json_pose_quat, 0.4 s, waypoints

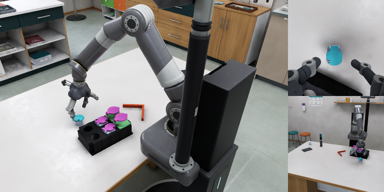R 598 186 101, 17 7 -98, 32 -95 -1, 74, tips 0 -50 176, 30 125 157, 0 48 178, -30 124 157. Base. Camera -377 686 915, 57 -59 -57, -71 -70 1
{"arm": {"position": [0.598, 0.186, 0.101], "rotation": [0.022, -0.983, -0.159, -0.092], "gripper": 0.074, "thumb": [0.000, -0.050, 0.176], "index": [0.030, 0.125, 0.157], "middle": [0.000, 0.048, 0.178], "ring": [-0.030, 0.124, 0.157]}, "base": [0.000, 0.000, 0.000]}

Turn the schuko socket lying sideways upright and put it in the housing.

{"arm": {"position": [0.597, 0.191, 0.102], "rotation": [0.002, -0.996, 0.084, -0.015], "gripper": 0.075, "middle": [0.000, 0.049, 0.178]}, "base": [0.000, 0.000, 0.001]}
